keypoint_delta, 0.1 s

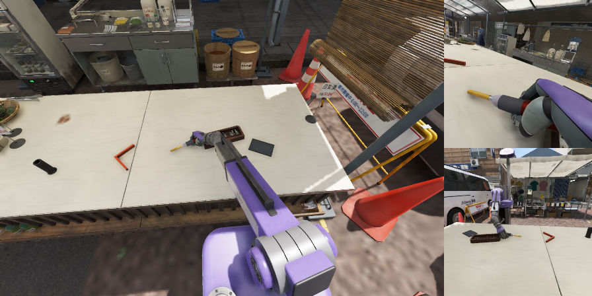R -188 869 667, -51 86 -4, -46 -24 85, 1, tips 15 42 119, 21 62 123, 4 54 121, -13 55 120, -28 57 107. Base. Head -5 54. Camera 1653, 0 81 59, 100 0 0

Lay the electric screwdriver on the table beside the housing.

R500501500498500504503502497t500499500i500501500l500500500 B500500500
